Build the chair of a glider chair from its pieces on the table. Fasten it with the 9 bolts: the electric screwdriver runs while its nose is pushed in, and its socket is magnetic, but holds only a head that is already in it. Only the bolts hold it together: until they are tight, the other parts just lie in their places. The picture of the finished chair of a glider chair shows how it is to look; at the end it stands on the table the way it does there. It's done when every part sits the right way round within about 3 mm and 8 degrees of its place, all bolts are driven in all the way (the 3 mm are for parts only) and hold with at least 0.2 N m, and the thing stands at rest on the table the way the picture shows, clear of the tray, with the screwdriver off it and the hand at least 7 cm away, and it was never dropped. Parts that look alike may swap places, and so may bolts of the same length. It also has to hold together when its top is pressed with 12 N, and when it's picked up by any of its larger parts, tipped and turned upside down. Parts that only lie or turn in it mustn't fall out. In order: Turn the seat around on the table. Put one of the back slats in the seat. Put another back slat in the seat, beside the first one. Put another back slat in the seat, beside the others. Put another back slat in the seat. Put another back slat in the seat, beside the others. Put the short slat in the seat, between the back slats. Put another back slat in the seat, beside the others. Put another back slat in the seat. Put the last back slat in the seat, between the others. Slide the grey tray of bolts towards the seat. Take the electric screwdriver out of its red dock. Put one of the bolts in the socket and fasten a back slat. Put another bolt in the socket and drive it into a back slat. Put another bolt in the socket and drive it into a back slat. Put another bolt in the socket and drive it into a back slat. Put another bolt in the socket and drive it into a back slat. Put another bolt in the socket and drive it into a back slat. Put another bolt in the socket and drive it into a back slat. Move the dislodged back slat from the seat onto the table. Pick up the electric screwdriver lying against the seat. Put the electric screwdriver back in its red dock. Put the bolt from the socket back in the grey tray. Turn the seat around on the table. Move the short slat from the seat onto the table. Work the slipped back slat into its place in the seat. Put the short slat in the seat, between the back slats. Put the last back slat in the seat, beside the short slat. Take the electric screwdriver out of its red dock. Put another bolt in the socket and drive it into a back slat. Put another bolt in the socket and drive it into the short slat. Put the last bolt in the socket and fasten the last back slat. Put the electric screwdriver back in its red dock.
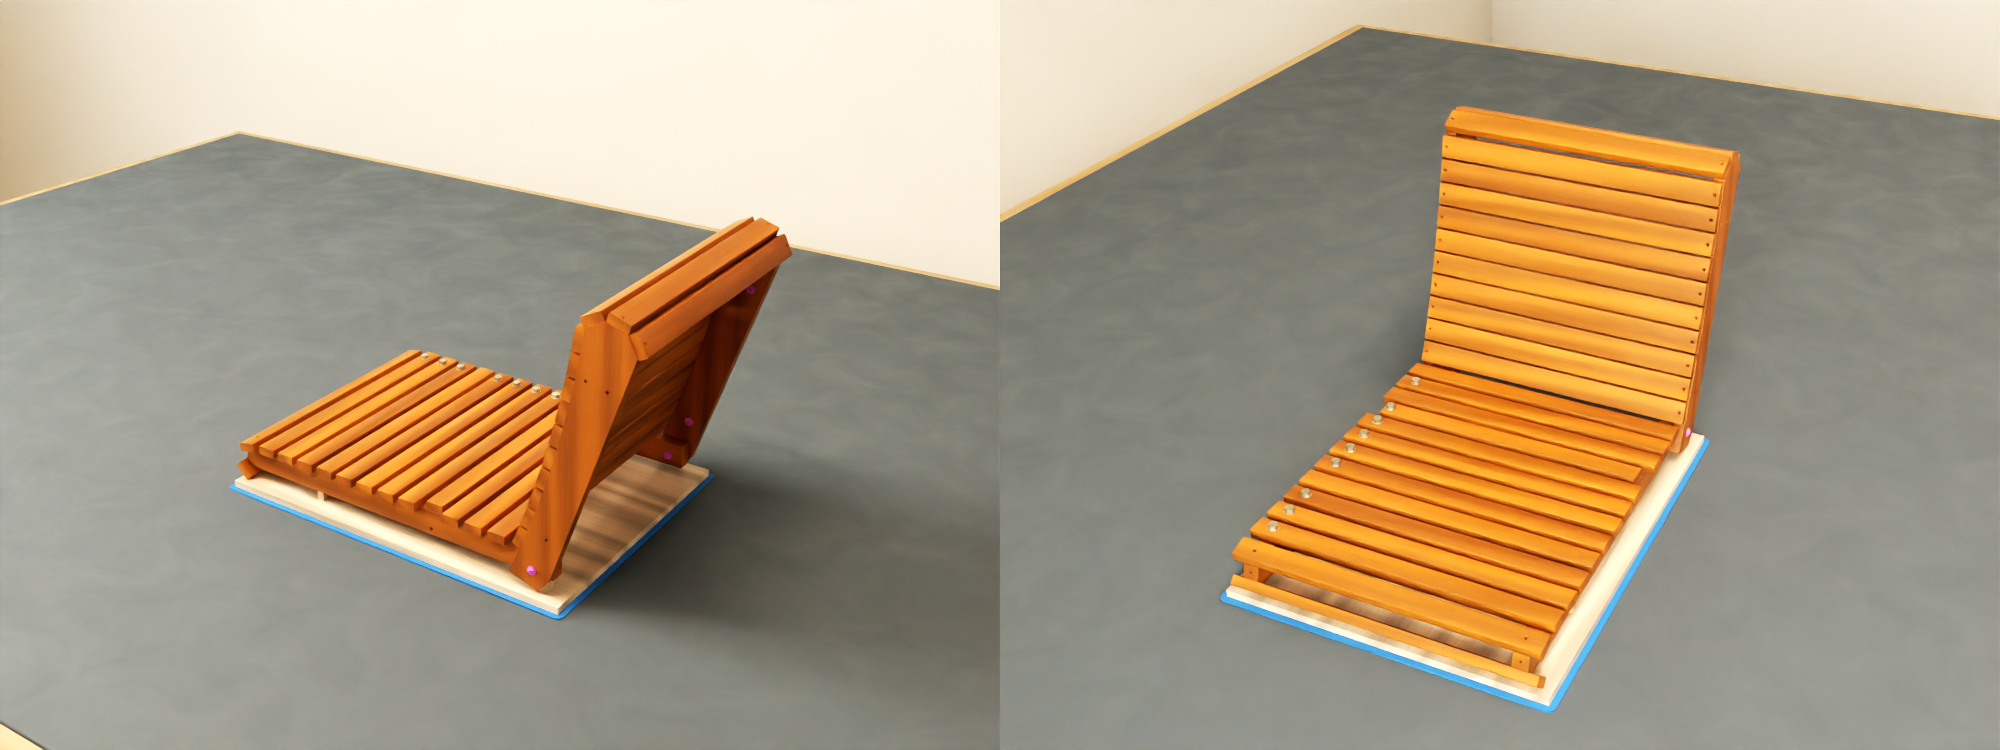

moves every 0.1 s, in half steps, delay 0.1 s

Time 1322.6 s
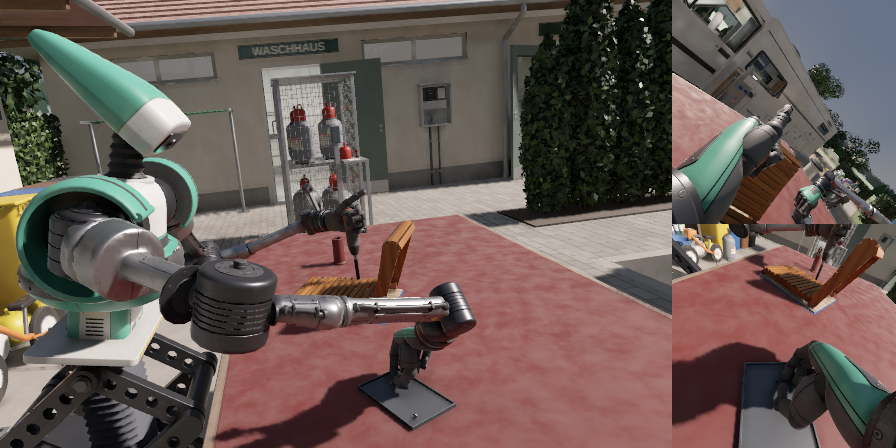C513 R519620434469595498493500600000t518536606i519558608m506544574r490540566l479539559e467553378 L508565536512497401402517487000t565405579i522466569m505461574r489465573l472458574e398595571

hold
hold
hold
hold
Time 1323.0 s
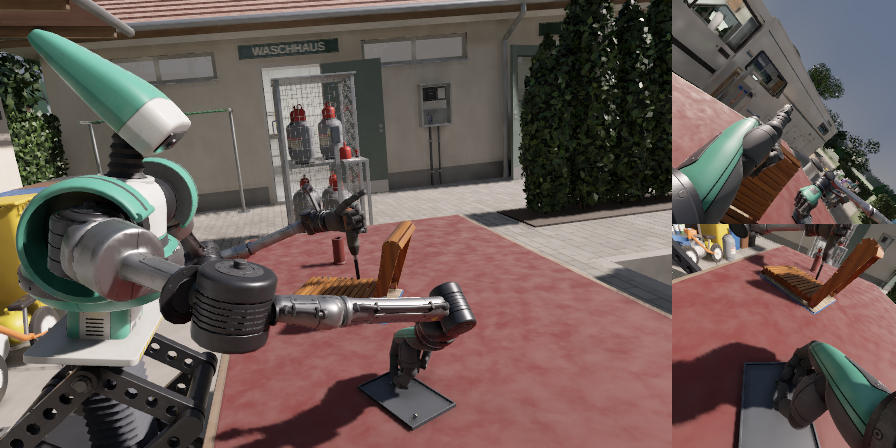C513 R519620434469595498493500600000t518536606i519558608m506544574r490540566l479539559e467553378 L508565536512497401402517487000t565405579i522466569m505461574r489465573l472458574e398595571

hold
hold
hold
hold
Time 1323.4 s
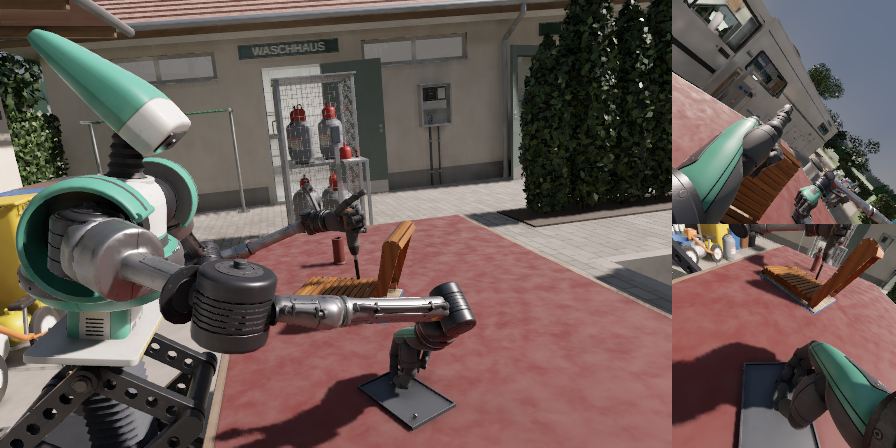C513 R519620434469595498493500600000t518536606i519558608m506544574r490540566l479539559e467553378 L508565536512497401402517487000t565405579i522466569m505461574r489465573l472458574e398595571

hold
hold
hold
hold
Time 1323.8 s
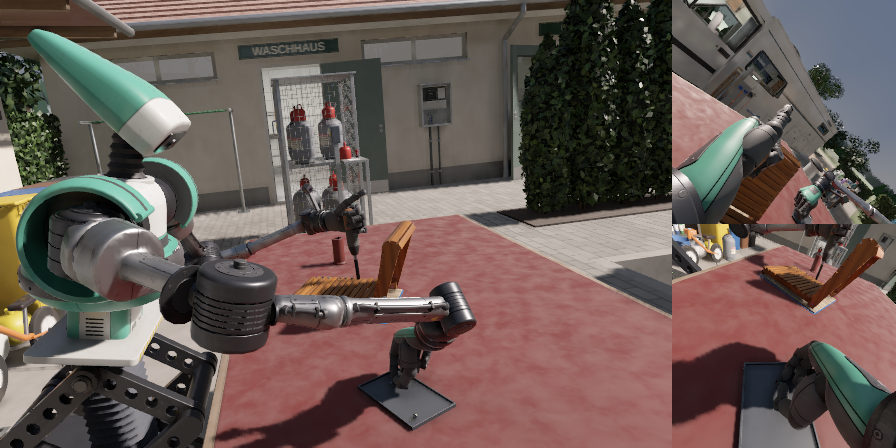C513 R519620434469595498493500600000t518536606i519558608m506544574r490540566l479539559e467553378 L508565536512497401402517487000t565405579i522466569m505461574r489465573l472458574e398595571

hold
hold
hold
hold
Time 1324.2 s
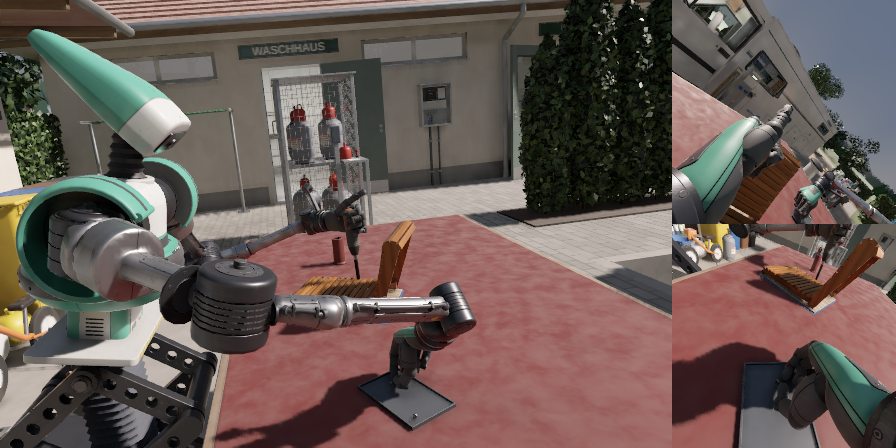C513 R519620434469595498493500600000t518536606i519558608m506544574r490540566l479539559e467553378 L508565536512497401402517487000t565405579i522466569m505461574r489465573l472458574e398595571

hold
hold
hold
hold
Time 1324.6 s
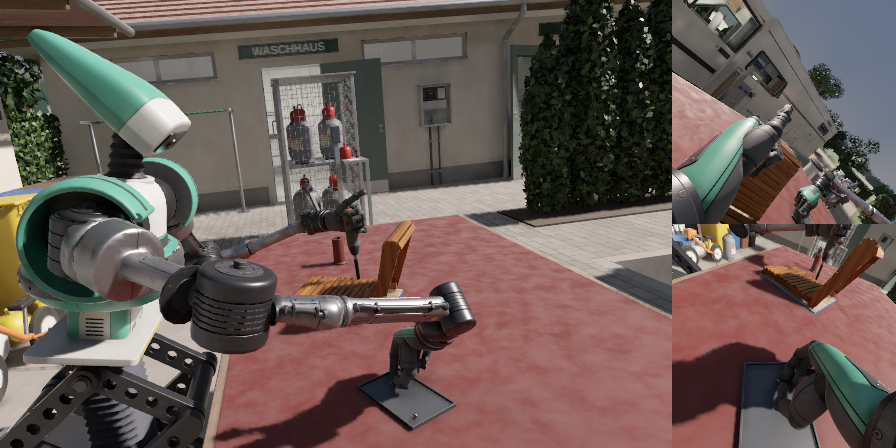C513 R519620434469595498493500600000t518536606i519558608m506544574r490540566l479539559e467553378 L508565537512497401402517487000t565405579i522466569m505461574r489465573l472458574e398595571

hold
hold
hold
hold
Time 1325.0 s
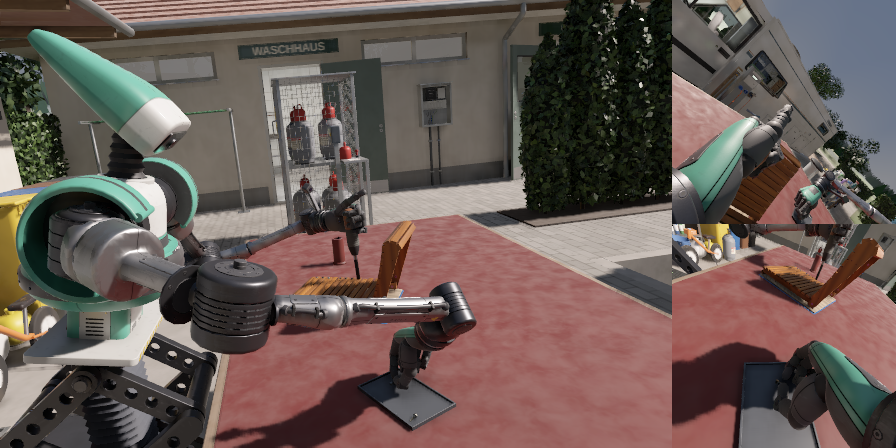C513 R519620434469595498493500600000t518536606i519558608m506544574r490540566l479539559e467553378 L508565536512497401402517487000t565405579i522466569m505461574r489465573l472458574e398595571

hold
hold
hold
hold
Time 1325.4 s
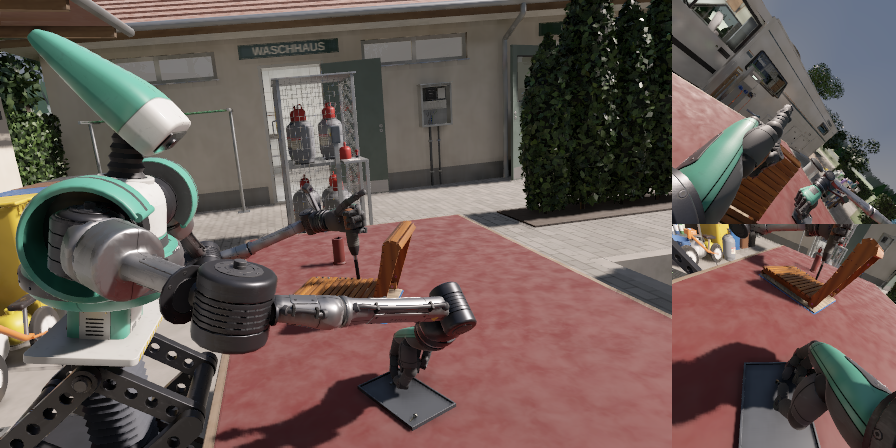C513 R519620434469595498493500600000t518536606i519558608m506544574r490540566l479539559e467553378 L508565536512497401402517487000t565405579i522466569m505461574r489465573l472458574e398595571

hold
hold
hold
hold
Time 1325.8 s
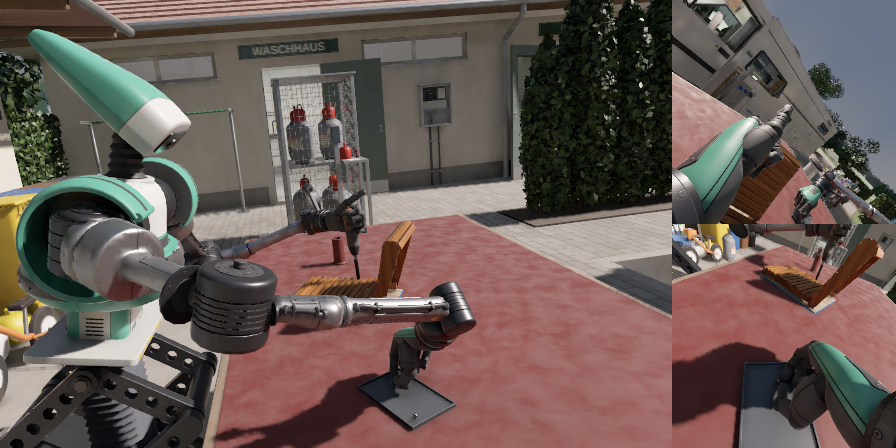C513 R519620434469595498493500600000t518536606i519558608m506544574r490540566l479539559e467553378 L508565536512497401402517487000t565405579i522466569m505461574r489465573l472458574e399595571

hold
hold
hold
Li500498495
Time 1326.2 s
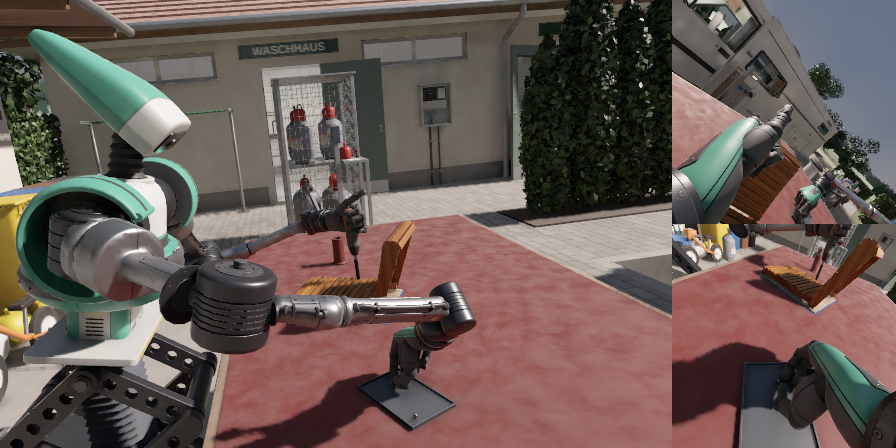C513 R519620434469595498493500600000t518536606i519558608m506544574r490540566l479539559e467553378 L508565536512497401402517487000t565405579i522466569m505461574r489465573l472458574e398594571

hold
hold
hold
hold
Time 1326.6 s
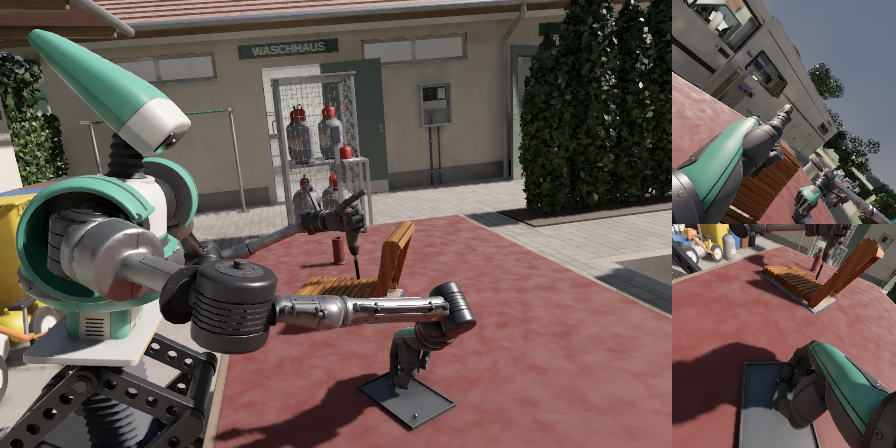C513 R519620434469595498493500600000t518536606i519558608m506544574r490540566l479539559e467553378 L508565536512497401402517487000t565405579i522466569m505461574r489465573l472458574e398594571

hold
hold
hold
hold
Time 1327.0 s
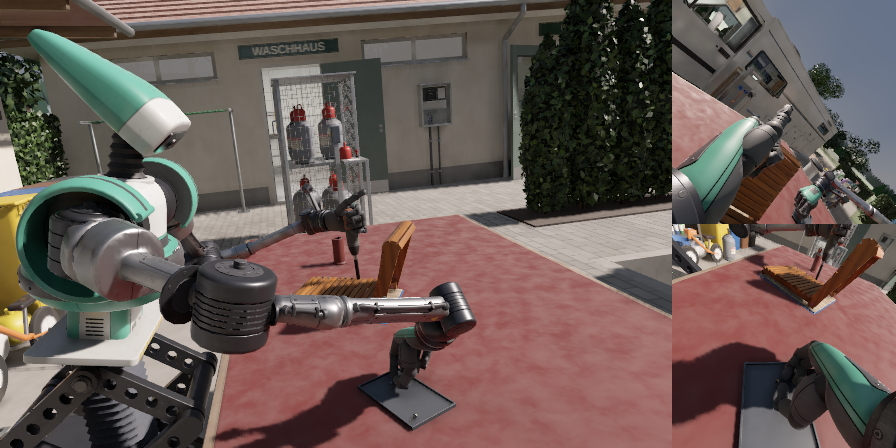C513 R519620434469595498493500600000t518536606i519558608m506544574r490540566l479539559e467553378 L508565536512497401402517487000t565405579i522466568m505461574r489465573l472458574e398594571

hold
hold
hold
hold
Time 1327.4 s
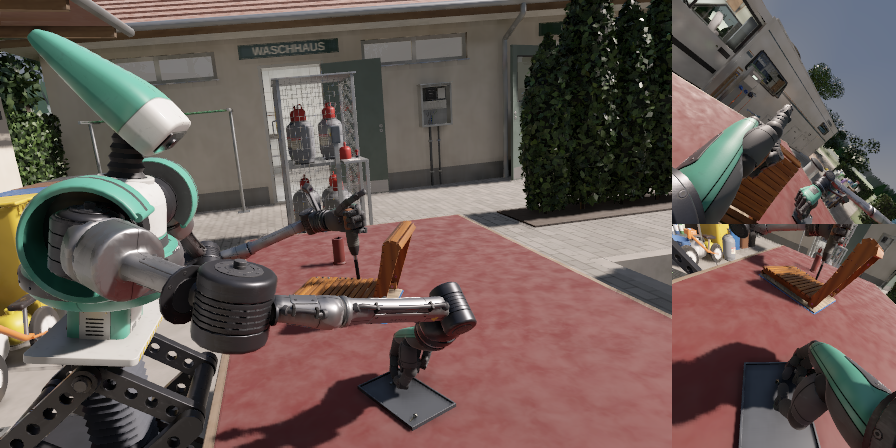C513 R519620434469595498493500600000t518536606i519558608m506544574r490540566l479539559e467553378 L508565536512497401402517487000t565405579i522466568m505461574r489465573l472458574e398594571

hold
hold
hold
hold
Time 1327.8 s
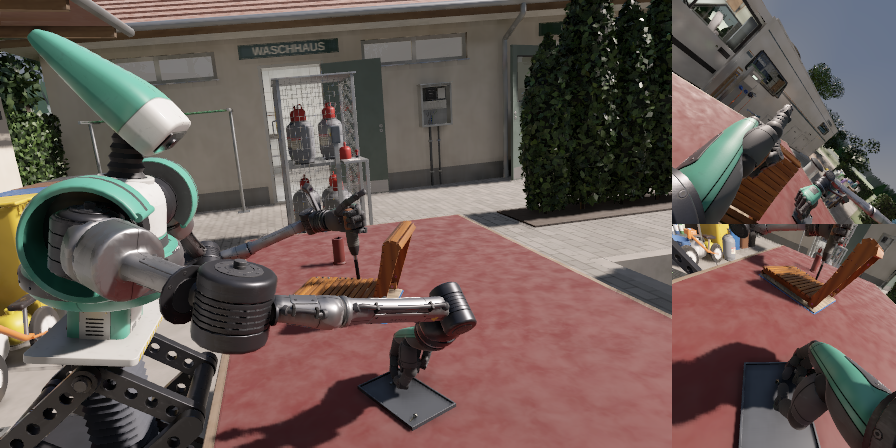C513 R519620434469595498493500600000t518536606i519558608m506544574r490540566l479539559e467553378 L508565536512497401402517487000t565405579i522466568m505461574r489465573l472458574e398594571

hold
hold
hold
hold
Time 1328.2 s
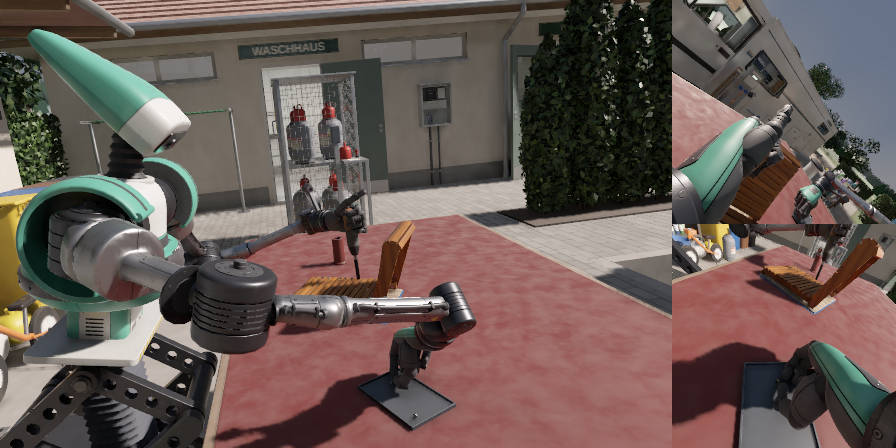C513 R519620434469595498493500600000t518536606i519558608m506544574r490540566l479539559e467553378 L508565536512497401402517487000t565405579i522466568m505461574r489465573l472458574e398594571

hold
hold
hold
hold
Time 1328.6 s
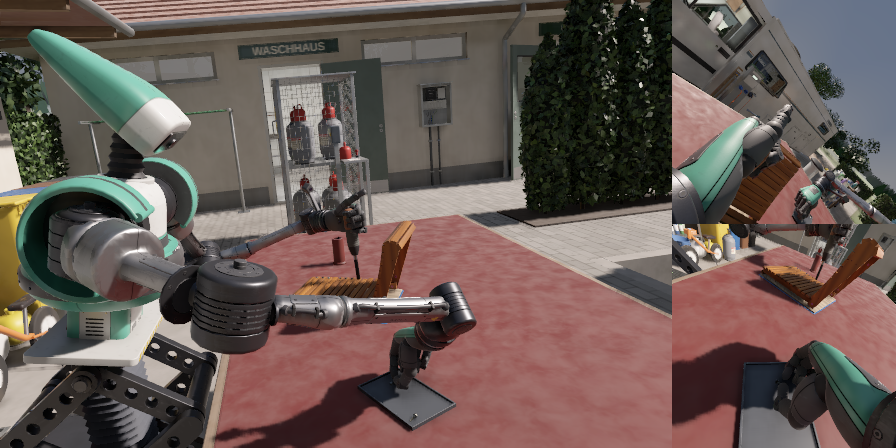C513 R519620434469595498493500600000t518536606i519558608m506544574r490540566l479539559e467553378 L508565536512497401402517487000t565405579i522466568m505461574r489465573l472458574e398594571

hold
hold
hold
hold
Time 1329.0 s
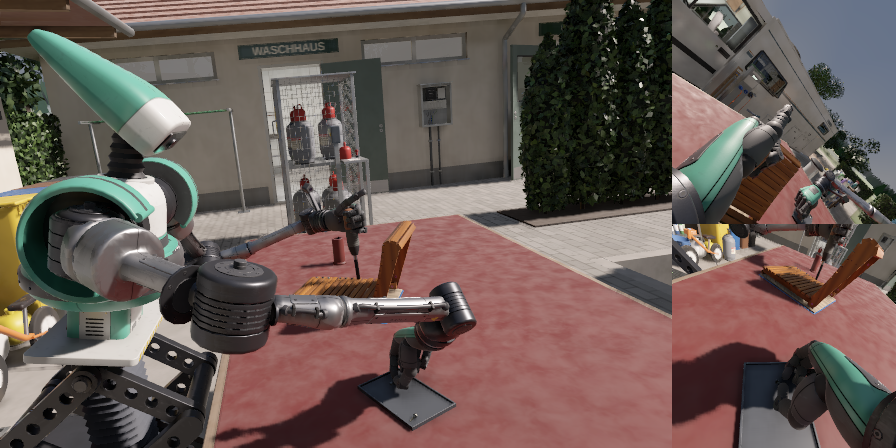C513 R519620434469595498493500600000t518536606i519558608m506544574r490540566l479539559e467553378 L508565536512497401402517487000t565405579i522466568m505461574r489465573l472458574e398594571

hold
hold
hold
hold
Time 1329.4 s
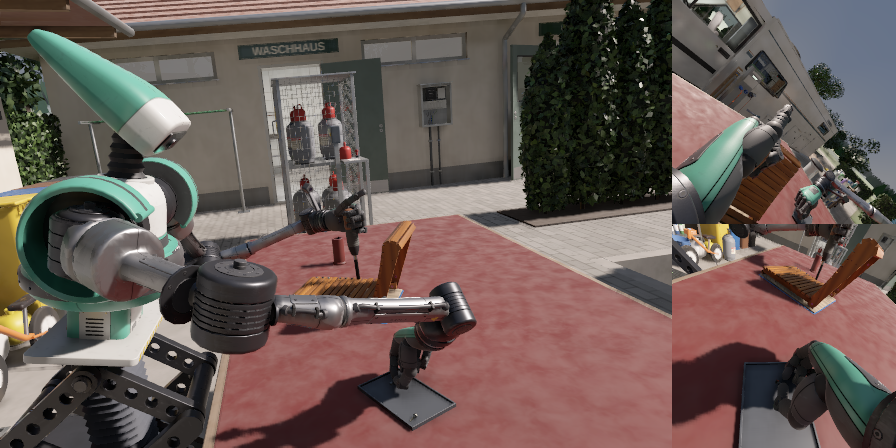C513 R519620434469595498493500600000t518536606i519558608m506544574r490540566l479539559e467553378 L508565536512497401402517487000t565405579i522466568m505461574r489465573l472458574e398594571

hold
hold
hold
hold
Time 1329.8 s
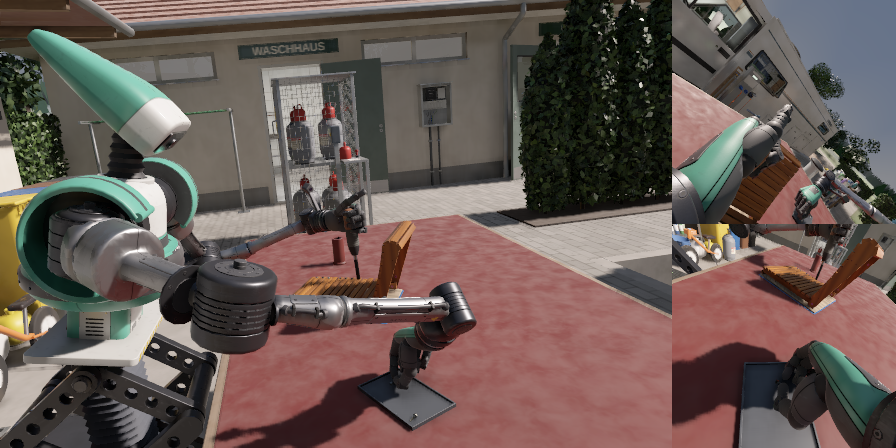C513 R519620434469595498493500600000t518536606i519558608m506544574r490540566l479539559e467553378 L508565536512497401402517488000t565405579i522466568m505461574r489465573l472458574e399594571

hold
hold
hold
hold
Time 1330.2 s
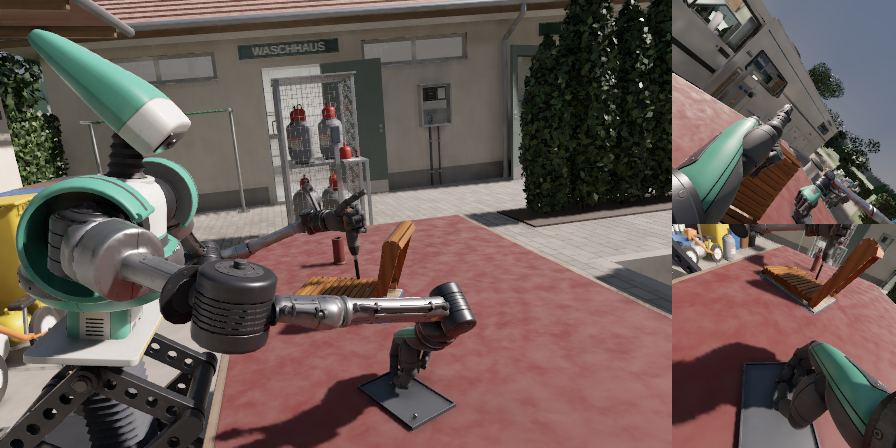C513 R519620434469595498493500600000t518536606i519558608m506544574r490540566l479539559e467553378 L508565536512497401402517488000t565405579i522466568m505461574r489465573l472458574e399594571

hold
hold
hold
hold
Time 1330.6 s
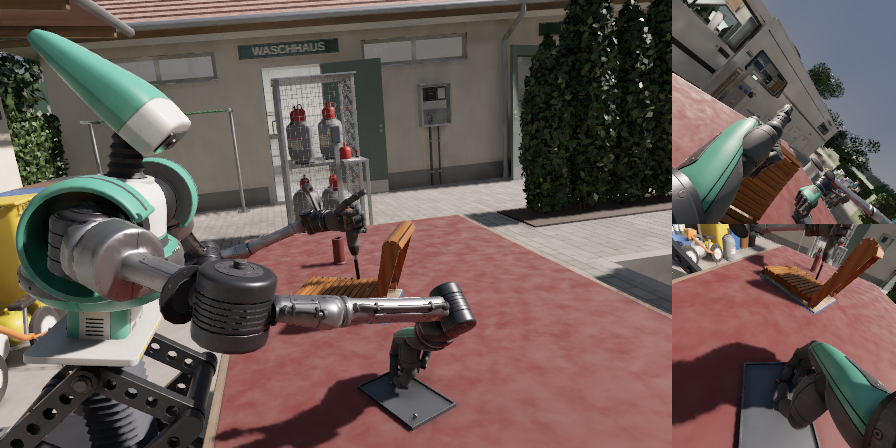C513 R519620434469595498493500600000t518536606i519558608m506544574r490540566l479539559e467553378 L508565536512497401402517487000t565405579i522466568m505461574r489465573l472458574e398594571

hold
hold
hold
hold
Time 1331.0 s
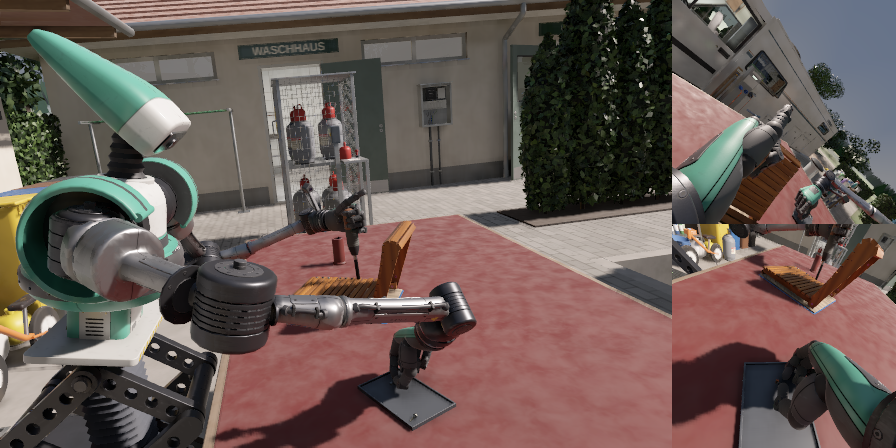C513 R519620434469595498493500600000t518536606i519558608m506544574r490540566l479539559e467553378 L508565536512498401402517487000t565405579i522466568m505461574r489465573l472458574e398594571

hold
hold
hold
hold
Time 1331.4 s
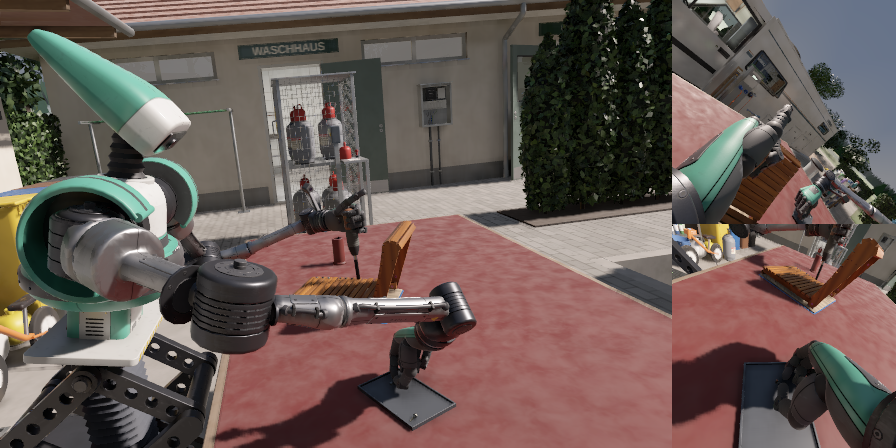C513 R519620434469595498493500600000t518536606i519558608m506544574r490540566l479539559e467553378 L508565536512497401402517487000t565405579i522466568m505461574r489465573l472458574e398594571

hold
hold
hold
hold
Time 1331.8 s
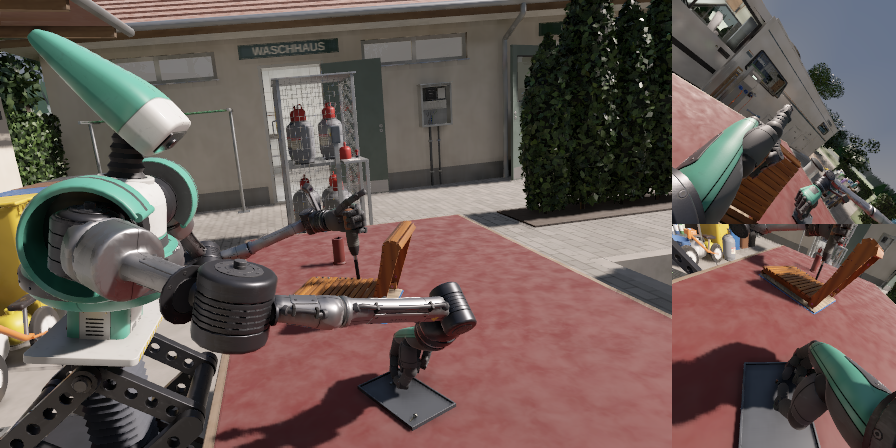C513 R519620434469595498493500600000t518536606i519558608m506544574r490540566l479539559e467553378 L508565536512497401402517487000t565405579i522466568m505461574r489465573l472458574e399594571

hold
hold
hold
hold
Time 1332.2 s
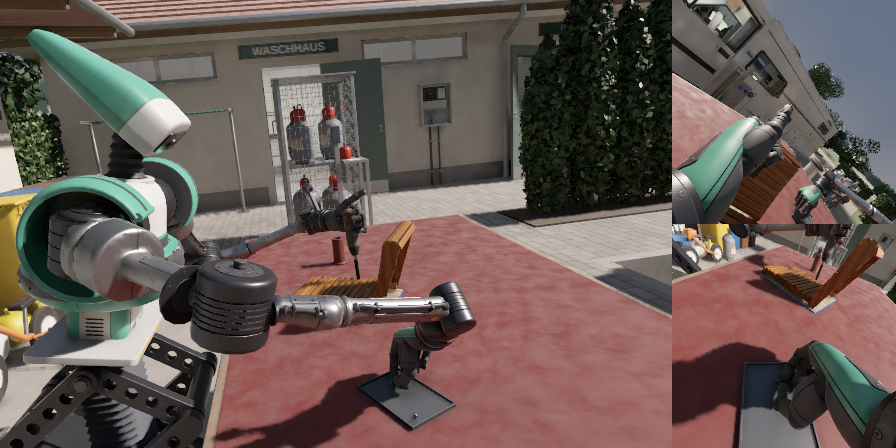C513 R519620434469595498493500600000t518536606i519558608m506544574r490540566l479539559e467553378 L508565536512497401402517487000t565405579i522466568m505461574r489465573l472458574e398594571

hold
hold
hold
hold
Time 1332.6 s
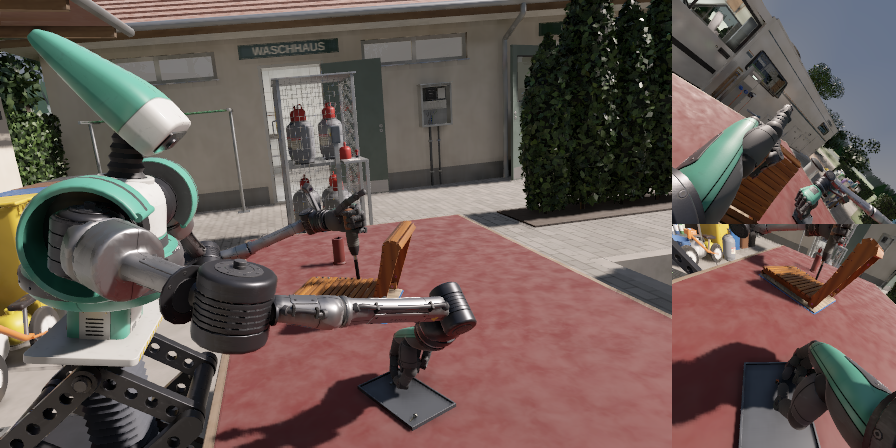C513 R519620434469595498493500600000t518536606i519558608m506544574r490540566l479539559e467553378 L508565536512497401402517487000t565405579i522466568m505461574r489465573l472458574e398594571

hold
hold
hold
hold
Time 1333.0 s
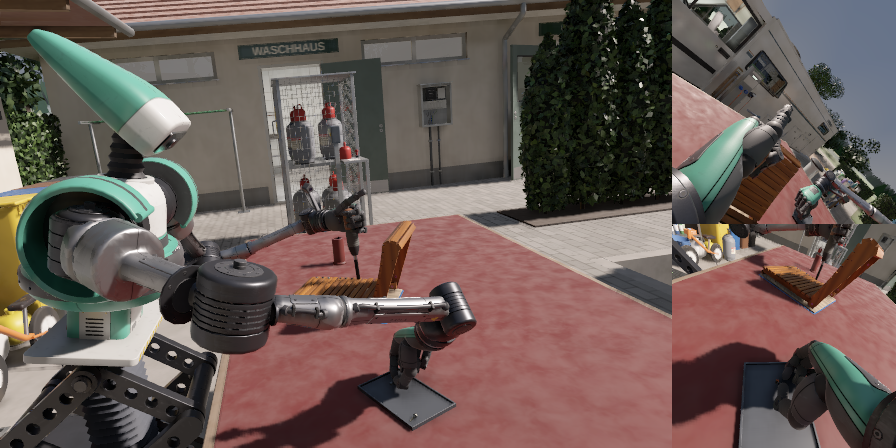C513 R519620434469595498493500600000t518536606i519558608m506544574r490540566l479539559e467553378 L508565536512497401402517487000t565405579i522466568m505461574r489465573l472458574e398594571

hold
hold
hold
hold
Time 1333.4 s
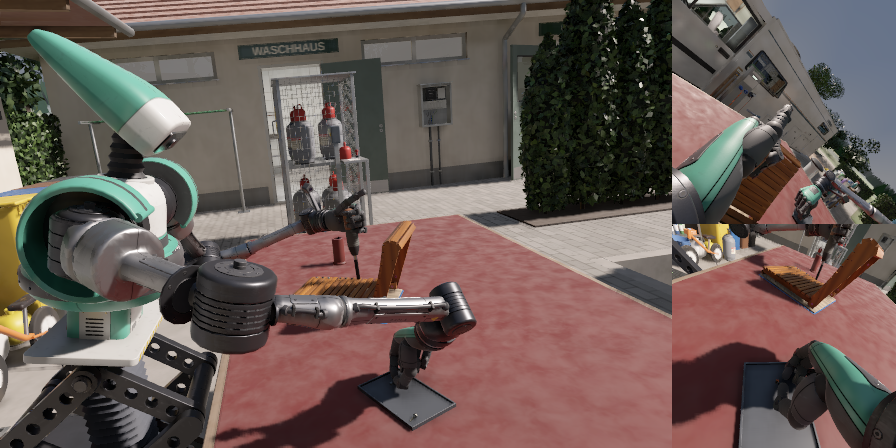C513 R519620434469595498493500600000t518536606i519558608m506544574r490540566l479539559e467553378 L508565536512497401402517487000t565405579i522466568m505461574r489465573l472458574e398594571

hold
hold
hold
hold
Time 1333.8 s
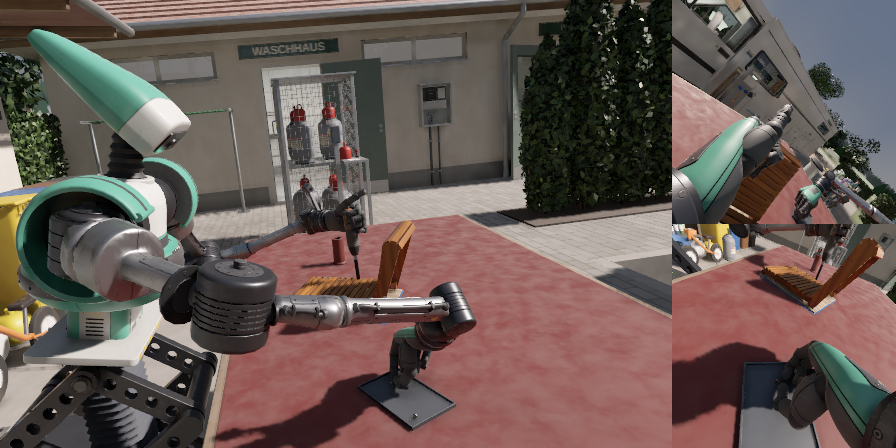C513 R519620434469595498493500600000t518536606i519558608m506544574r490540566l479539559e467553378 L508565536512498401402517487000t565405579i522466568m505461574r489465573l472458574e398594571

hold
hold
hold
hold
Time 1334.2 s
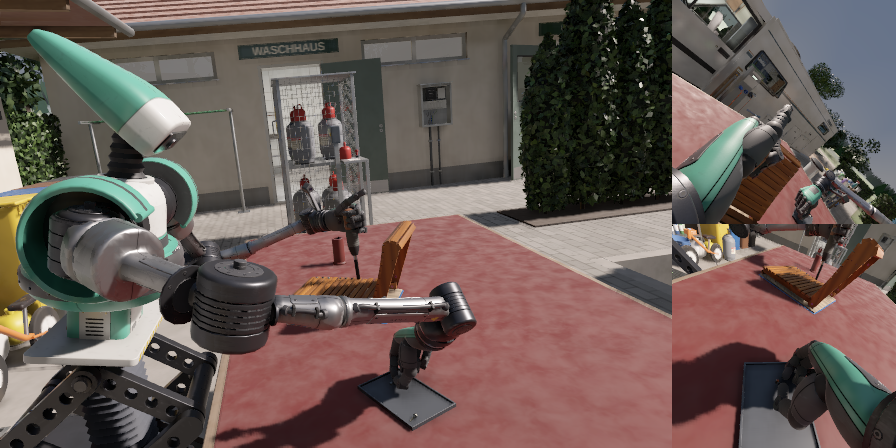C513 R519620434469595498493500600000t518536606i519558608m506544574r490540566l479539559e467553378 L508565536512498401402517487000t565405579i522466568m505461574r489465573l472458574e398594571

hold
hold
hold
hold
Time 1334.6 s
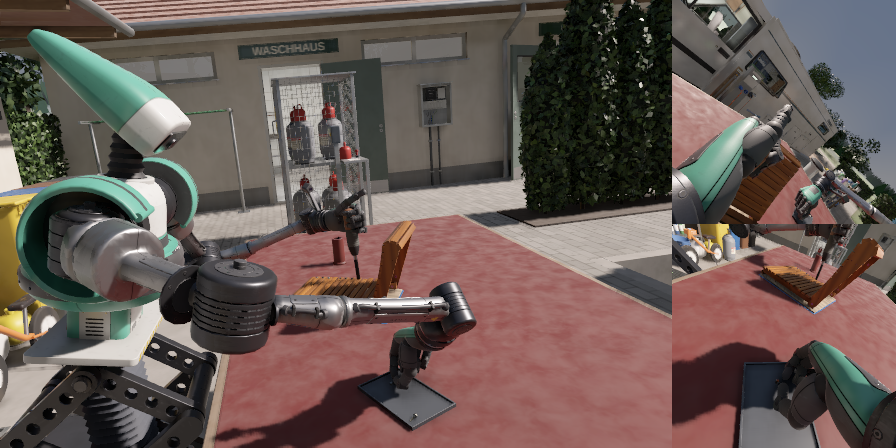C513 R519620434469595498493500600000t518536606i519558608m506544574r490540566l479539559e467553378 L508565536512498401402517487000t565405579i522466568m505461574r489465573l472458574e398594571

hold
hold
hold
hold
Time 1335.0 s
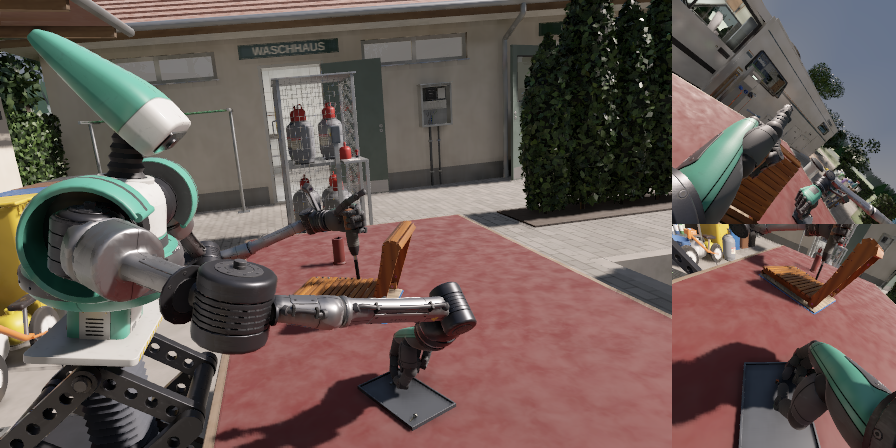C513 R519620434469595498493500600000t518536606i519558608m506544574r490540566l479539559e467553378 L508565536512498401402517488000t565405579i522466568m505461574r489465573l472458574e398594571

hold
hold
hold
hold
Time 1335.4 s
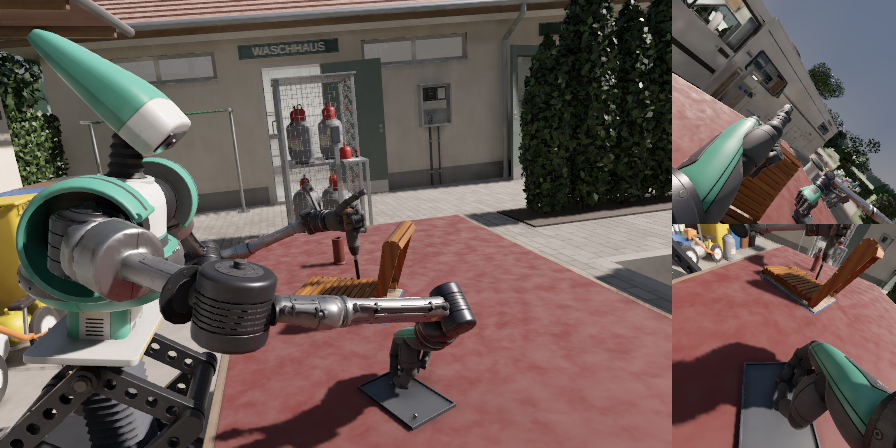C513 R519620434469595498493500600000t518536606i519558608m506544574r490540566l479539559e467553378 L508565536512498401402517488000t565405579i522466568m505461574r489465573l472458574e399594571

hold
hold
hold
hold
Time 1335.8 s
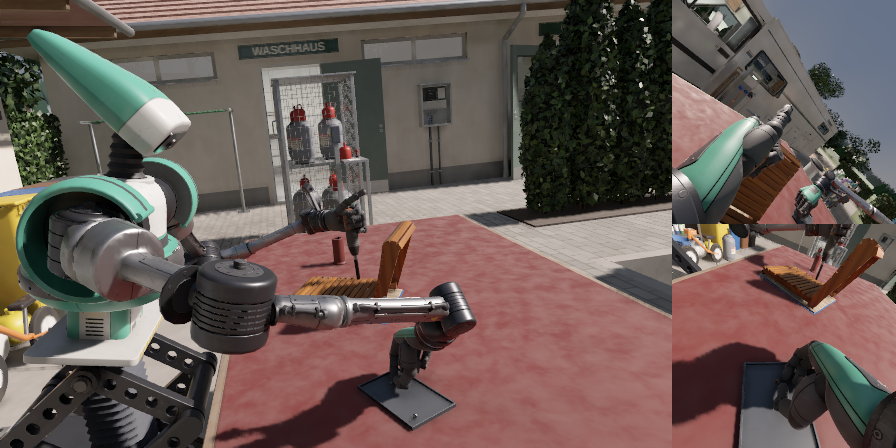C513 R519620434469595498493500600000t518536606i519558608m506544574r490540566l479539559e467553378 L508565536512498401402517488000t565405579i522466568m505461574r489465573l472458574e398594571

hold
hold
hold
hold
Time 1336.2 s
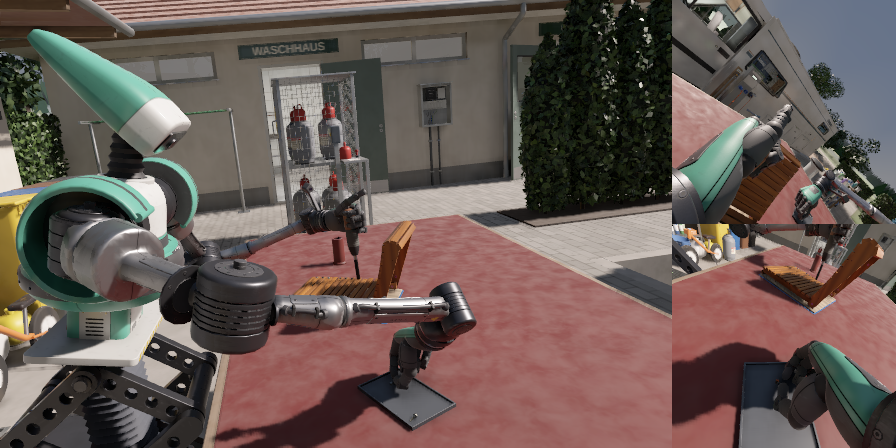C513 R519620434469595498493500600000t518536606i519558608m506544574r490540566l479539559e467553378 L508565536512498401402517488000t565405579i522466568m505461574r489465573l472458574e399594571

hold
hold
hold
hold
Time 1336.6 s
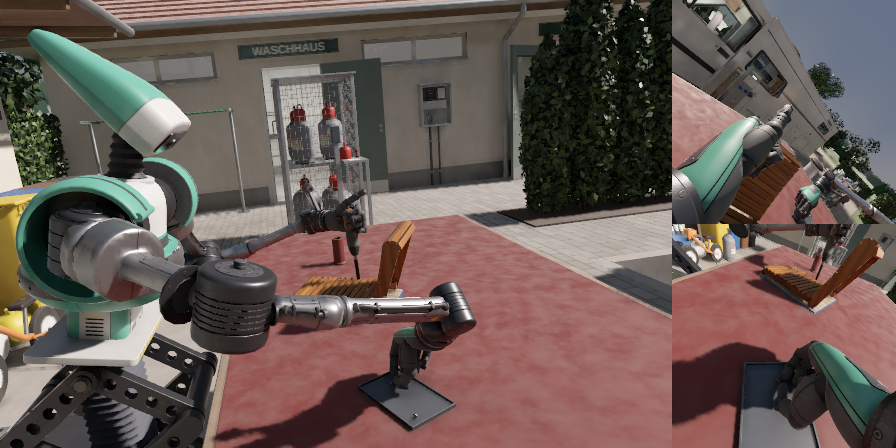C513 R519620434469595498493500600000t518536606i519558608m506544574r490540566l479539559e467553378 L508565536512498401402517488000t565405579i522466568m505461574r489465573l472458574e399594571

R500490500
R500474500
R499452504
R498436511501502498500
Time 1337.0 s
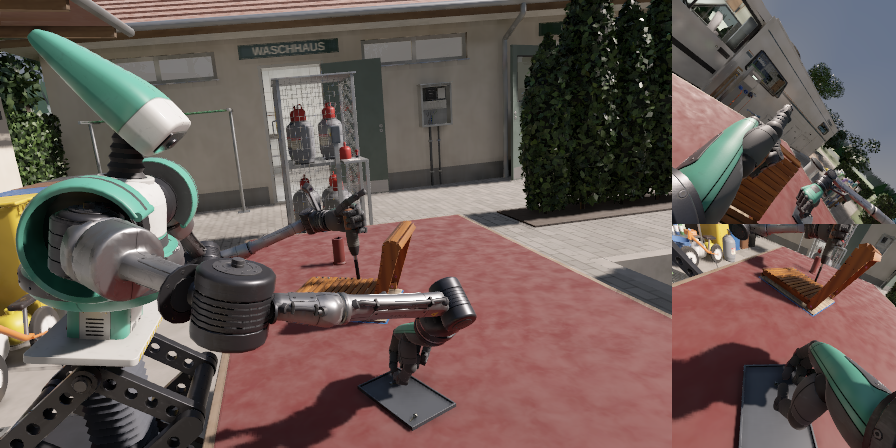C513 R519617434469595498493500600000t518536606i519558608m506544574r490540566l479539559e467552377 L508565536512498401402517487000t565405579i522466568m505461574r489465573l472458574e399594571

R494424524501506498500
R492416538502510497500e493466481
R487416556505514496500
R484422568506516494500
